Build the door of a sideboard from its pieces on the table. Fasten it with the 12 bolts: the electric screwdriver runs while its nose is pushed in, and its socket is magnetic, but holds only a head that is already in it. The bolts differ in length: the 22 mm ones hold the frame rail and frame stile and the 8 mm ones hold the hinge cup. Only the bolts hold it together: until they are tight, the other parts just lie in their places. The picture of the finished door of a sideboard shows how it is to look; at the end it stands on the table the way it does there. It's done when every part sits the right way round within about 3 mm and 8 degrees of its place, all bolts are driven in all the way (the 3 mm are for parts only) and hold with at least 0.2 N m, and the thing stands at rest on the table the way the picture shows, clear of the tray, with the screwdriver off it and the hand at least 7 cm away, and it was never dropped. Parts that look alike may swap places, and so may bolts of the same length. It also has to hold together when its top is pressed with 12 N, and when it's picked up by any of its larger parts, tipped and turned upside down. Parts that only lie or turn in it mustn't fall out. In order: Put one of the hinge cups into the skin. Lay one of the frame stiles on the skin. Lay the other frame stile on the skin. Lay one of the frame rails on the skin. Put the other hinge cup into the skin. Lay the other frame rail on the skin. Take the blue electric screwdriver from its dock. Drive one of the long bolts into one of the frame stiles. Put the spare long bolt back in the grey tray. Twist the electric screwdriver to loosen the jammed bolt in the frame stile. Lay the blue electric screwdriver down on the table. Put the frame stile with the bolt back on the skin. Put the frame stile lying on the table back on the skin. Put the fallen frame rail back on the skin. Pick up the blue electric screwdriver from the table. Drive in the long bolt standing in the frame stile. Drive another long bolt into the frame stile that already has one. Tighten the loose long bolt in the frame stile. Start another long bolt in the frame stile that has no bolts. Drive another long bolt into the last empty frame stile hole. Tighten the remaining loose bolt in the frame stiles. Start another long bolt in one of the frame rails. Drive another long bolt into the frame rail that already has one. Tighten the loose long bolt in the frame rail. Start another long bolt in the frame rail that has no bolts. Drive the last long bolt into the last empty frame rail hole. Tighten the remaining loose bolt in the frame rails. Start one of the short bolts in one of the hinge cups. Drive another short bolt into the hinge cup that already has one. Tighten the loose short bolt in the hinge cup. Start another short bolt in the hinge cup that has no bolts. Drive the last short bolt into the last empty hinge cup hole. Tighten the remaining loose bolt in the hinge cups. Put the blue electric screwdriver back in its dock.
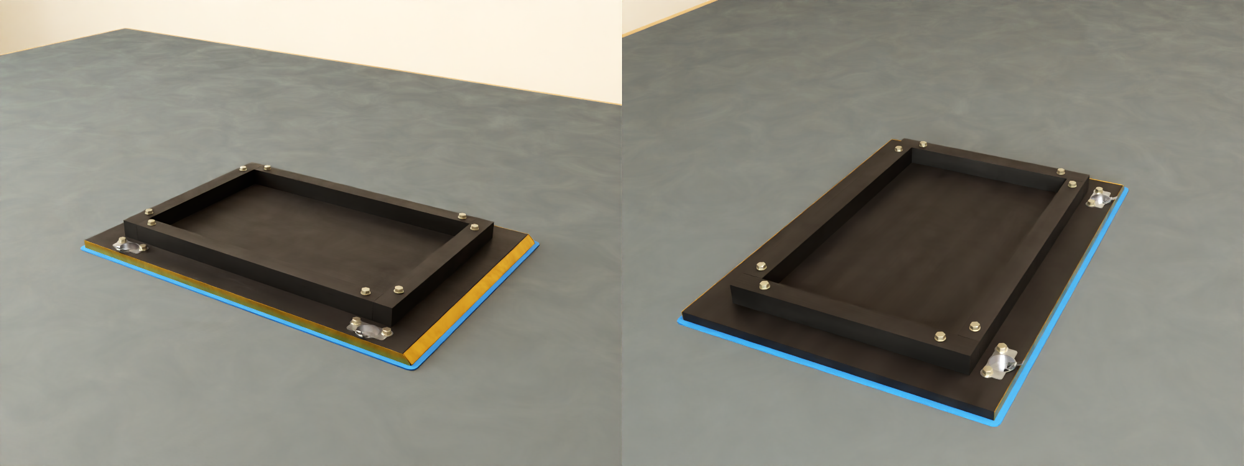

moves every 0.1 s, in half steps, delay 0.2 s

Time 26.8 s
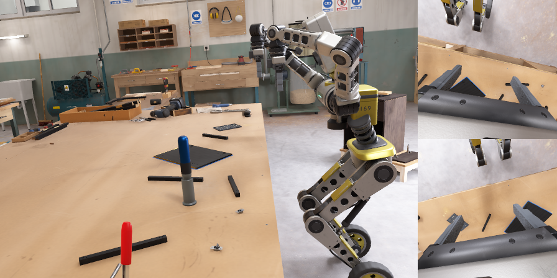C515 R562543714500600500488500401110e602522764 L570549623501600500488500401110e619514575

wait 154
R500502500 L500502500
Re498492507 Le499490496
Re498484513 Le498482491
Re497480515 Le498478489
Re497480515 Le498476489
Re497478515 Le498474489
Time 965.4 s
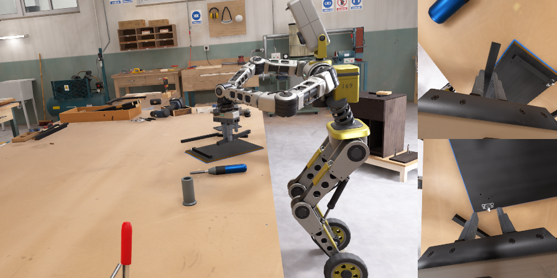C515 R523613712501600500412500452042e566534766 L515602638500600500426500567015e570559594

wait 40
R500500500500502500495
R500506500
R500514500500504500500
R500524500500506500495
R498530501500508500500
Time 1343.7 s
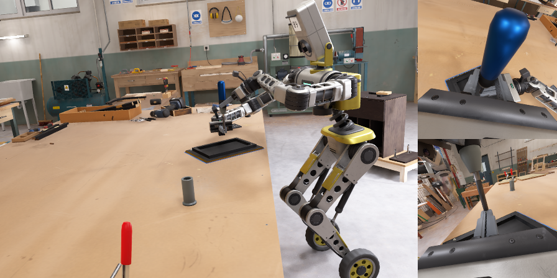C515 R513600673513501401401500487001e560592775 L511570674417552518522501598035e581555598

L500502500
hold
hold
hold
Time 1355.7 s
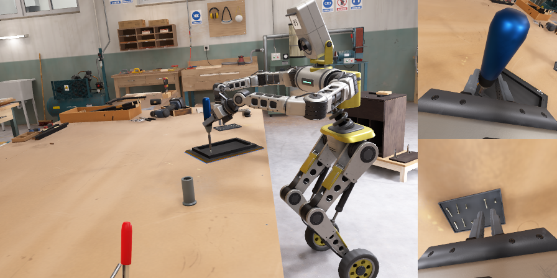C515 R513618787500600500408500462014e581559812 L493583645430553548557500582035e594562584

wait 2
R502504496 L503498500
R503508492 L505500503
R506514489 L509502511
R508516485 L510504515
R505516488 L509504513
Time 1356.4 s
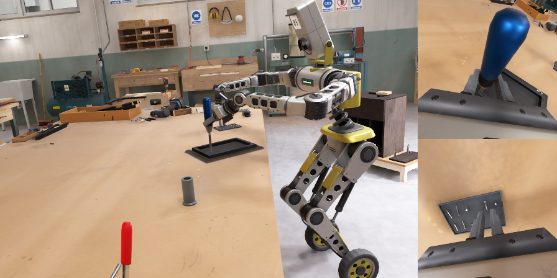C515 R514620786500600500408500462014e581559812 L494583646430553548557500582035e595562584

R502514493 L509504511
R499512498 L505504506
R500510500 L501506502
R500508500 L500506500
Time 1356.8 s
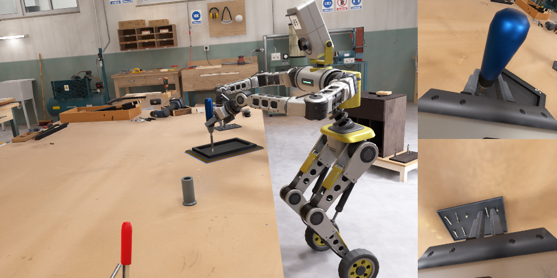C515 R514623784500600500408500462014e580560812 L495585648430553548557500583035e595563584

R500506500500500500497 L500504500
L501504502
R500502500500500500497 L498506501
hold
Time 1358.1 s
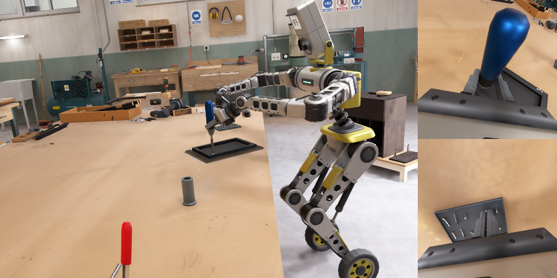C515 R514624784500600500408500462002e580560812 L495587649430553548557500582035e595564584

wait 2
R500498500
R500490500 L500500500
R500474500 L502502499
R502460499 L502504499
R502456499 L503506500
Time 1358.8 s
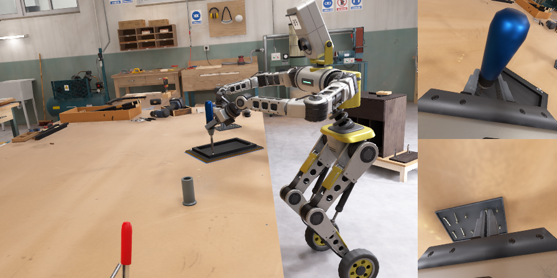C515 R514623784500600500408500462002e580560812 L495587649430553548557500582035e595564584

R500456500 L501506502
R498468501 L500504500
R498480501
R501492502
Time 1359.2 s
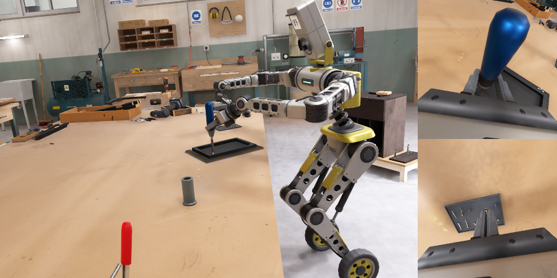C515 R514614784500600500408500462002e581558812 L495589649430553548557500583035e595565584

hold
hold
R500500500
hold
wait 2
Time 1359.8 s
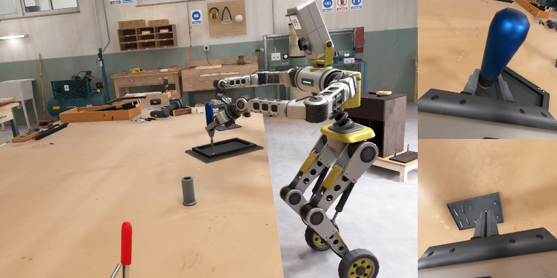C515 R514612784500600500408500462002e581558812 L495589648430553548557500582035e595565584

hold
hold
hold
hold
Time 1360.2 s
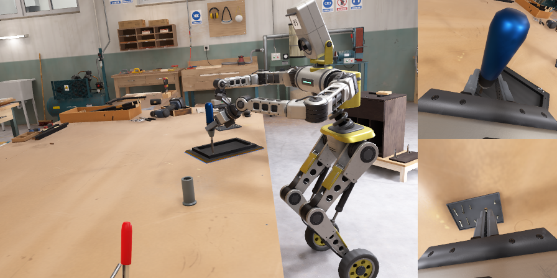C515 R514612784500600500408500462002e581558812 L495589648430553548557500582035e595565584

hold
hold
hold
hold
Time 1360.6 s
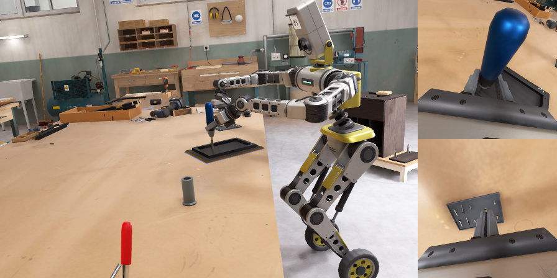C515 R514612784500600500408500462002e581558812 L495589649430553548557500582035e595565584

hold
hold
hold
hold
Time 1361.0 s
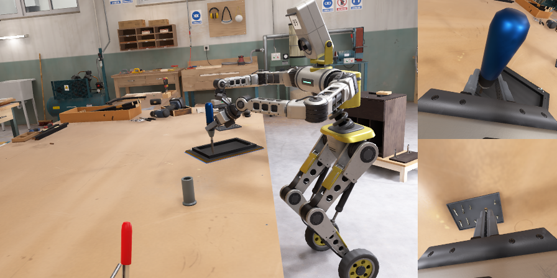C515 R514612784500600500408500462002e581558812 L495589648430553548557500582035e595565584

hold
hold
hold
hold
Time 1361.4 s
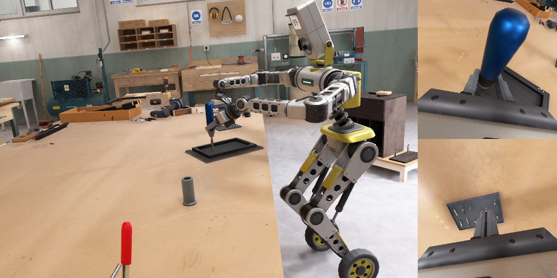C515 R514612784500600500408500462002e581558812 L495589648430553548557500582035e595565584

hold
hold
hold
hold
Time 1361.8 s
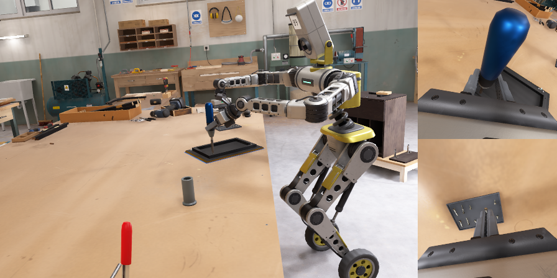C515 R514612784500600500408500462002e581558812 L495589648430553548557500582035e595565584

hold
hold
hold
hold
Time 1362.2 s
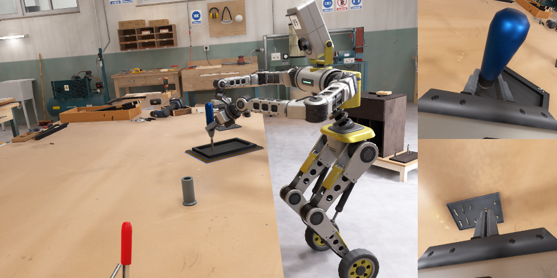C515 R514612784500600500408500462002e581558812 L495589648430553548557500582035e595565584

hold
hold
hold
hold
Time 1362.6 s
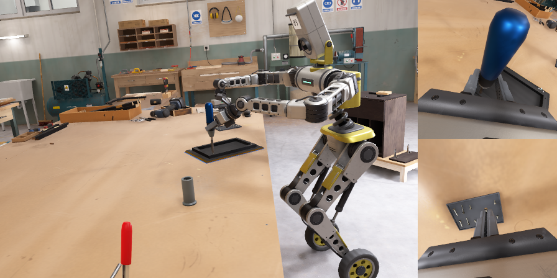C515 R514612784500600500408500462002e581558812 L495589648430553548557500582035e595565584

hold
hold
hold
hold
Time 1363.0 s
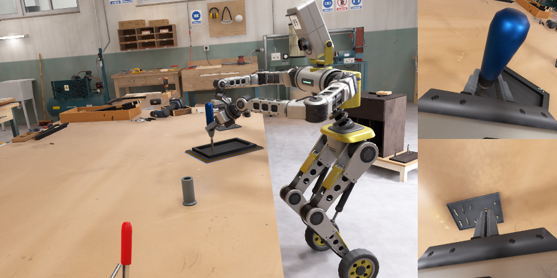C515 R514612784500600500408500462002e581558812 L495589648430553548557500582035e595565584

hold
hold
hold
hold
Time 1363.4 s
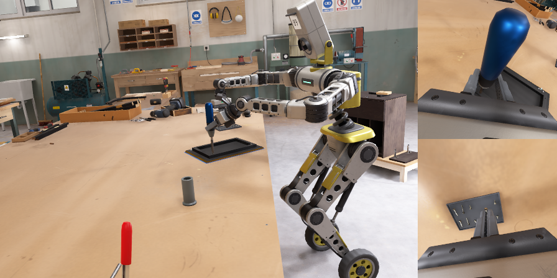C515 R514612784500600500408500462002e581558812 L495589648430553548557500582035e595565584

hold
hold
hold
hold
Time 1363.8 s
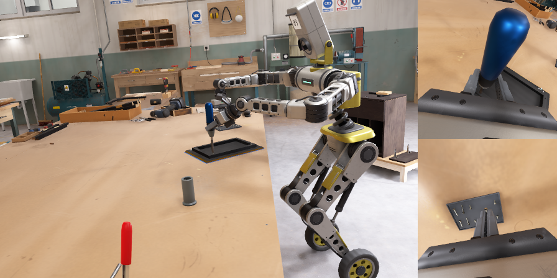C515 R514612784500600500408500462002e581558812 L495589648430553548557500582035e595565584

hold
hold
hold
R500500494
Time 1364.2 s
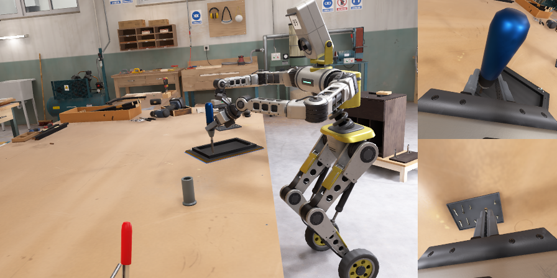C515 R514612784500600500408500462002e581558812 L495589648430553548557500582035e595565584

R500498482494500500500
R498496462485502497500 L502500499
R499494435473504497500
R499492411464506495500 L500500500
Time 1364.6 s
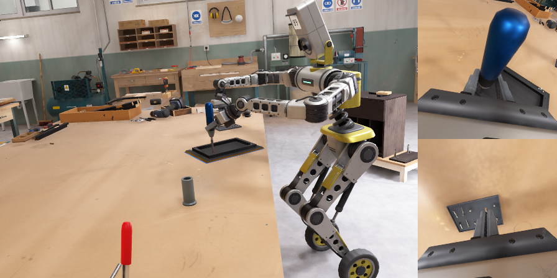C515 R514612782500600499408500462002e580558812 L495589648430553548557500582035e595565584

R501490394459508493500
R500490387455508491500 L500500500
R498490385454508492500
R495488385454508492500e480514483
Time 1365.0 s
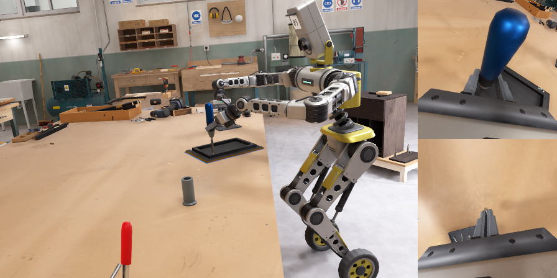C515 R514610762504596471406494467002e577559810 L495589648430553548557500582035e595565584

R498488385452506491500 L500502500
R498490385454506490500
R497492386454506490500
R495492385454506490500 L502504499
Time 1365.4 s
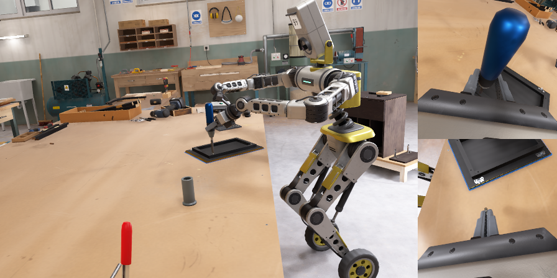C515 R514608737508580441404491475002e573563806 L495590648430553548557500582035e595565584

R497490384454506490500 L502506499
R497486384455506488500 L500508500
R497484386454504487500e475546453 L498510501
R497484389454504487500 L498510501499500498500
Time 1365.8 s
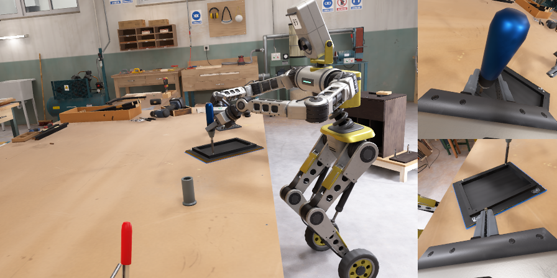C515 R513606716511559420402492481002e568571799 L496590648430552548557500582035e595565584

R498486391455504488500 L499512498
R499484395455502488500 L499512498
R498486403458502489500 L499514498
R496488419467502489500
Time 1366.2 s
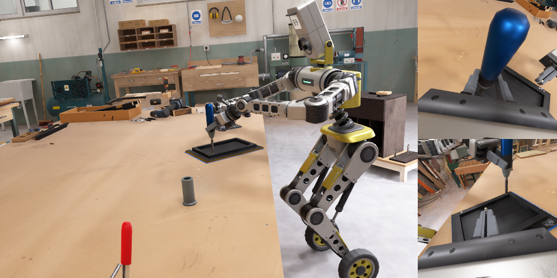C515 R513602689513524404401496486002e563582788 L495590649430553548557500582035e595565584

R497492444478502493500
R499496469486500496500 L502510499
R499498487
L500512500
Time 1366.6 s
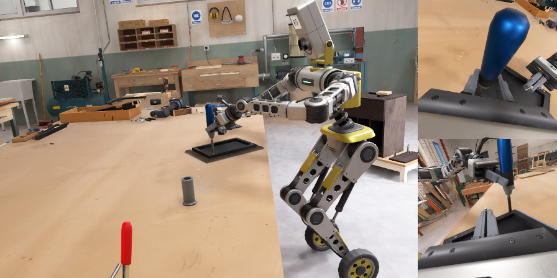C515 R512600674513502401401500487002e561592774 L495591648430553548557500582035e595566584

hold
hold
hold
hold
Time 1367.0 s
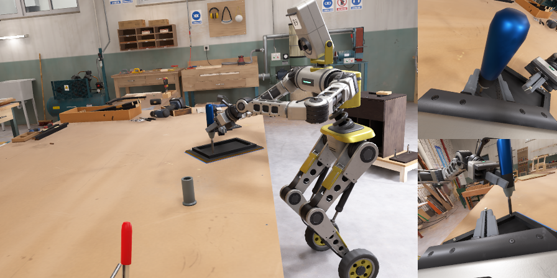C515 R513600673513500401401500487002e561593772 L496591648430552548557500583035e595566584

L500512500
hold
hold
hold
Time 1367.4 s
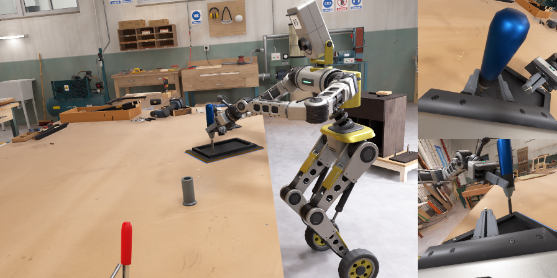C515 R513600673513500401401500487002e561593772 L496591649430552548557500582035e595566584

L500512500
hold
hold
hold
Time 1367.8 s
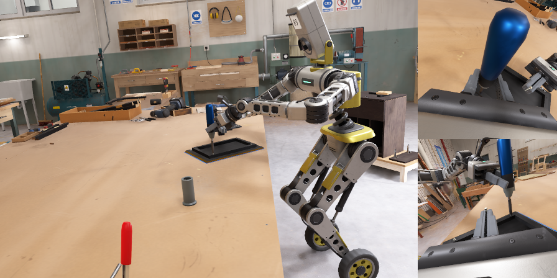C515 R513600673513500401401500487002e561593772 L496591649430552548556500583035e595566584

L500512500
hold
L499512498
hold
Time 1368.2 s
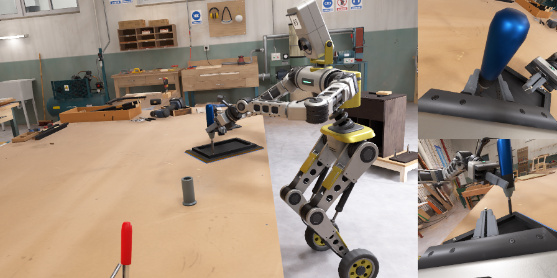C515 R513600673513500401401500487002e561593772 L496591649430552548556500583035e595566584

hold
L500512500
hold
L500514500
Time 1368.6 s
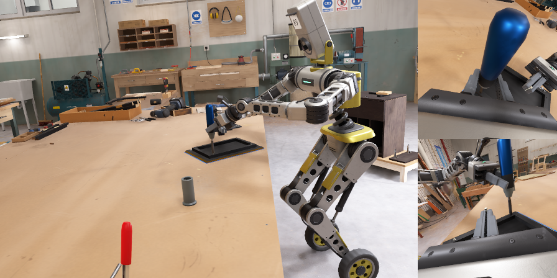C515 R513600673513500401401500487002e561593772 L496591648430552548557500582035e595566584

hold
hold
hold
L499514498497500497500
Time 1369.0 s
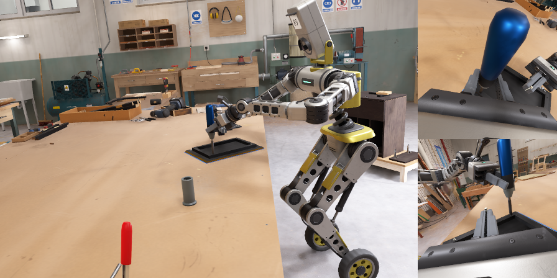C515 R513600673513500401401500487002e561593772 L496591648430552548557500582035e595566584

hold
hold
hold
L500514500
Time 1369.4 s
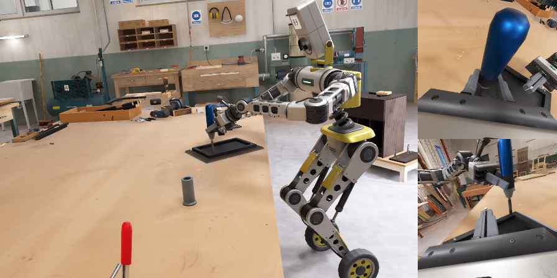C515 R513600673513500401401500487002e561593772 L495591649430553548557500582035e595566584

hold
hold
hold
hold
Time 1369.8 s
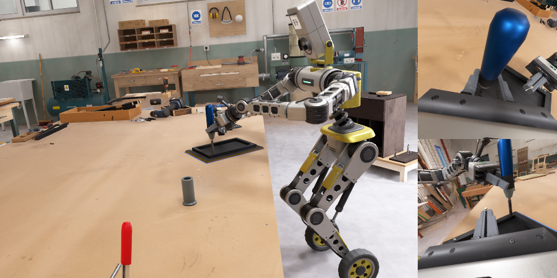C515 R513600673513500401401500487002e561593772 L495592649430553548556500583035e595566584

hold
hold
hold
L502512499
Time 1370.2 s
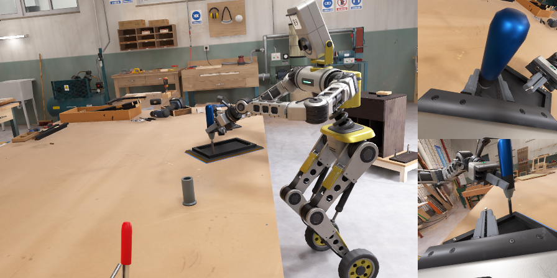C515 R513600673513500401401500487002e561593772 L495592649430553548556500583035e595566584

hold
L502514499
hold
hold
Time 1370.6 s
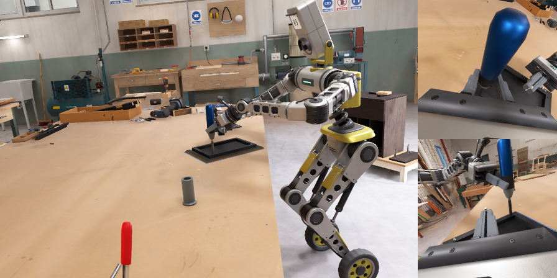C515 R513600673513500401401500487002e561593772 L496592649430553548556500583035e595566584

L500512500
hold
L500514500
hold
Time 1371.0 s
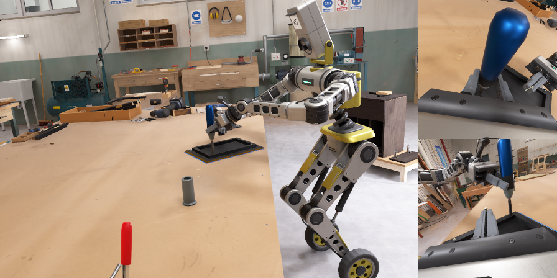C515 R513600673513500401401500487002e561593772 L496592649430553548556500583035e595566584

hold
hold
hold
hold
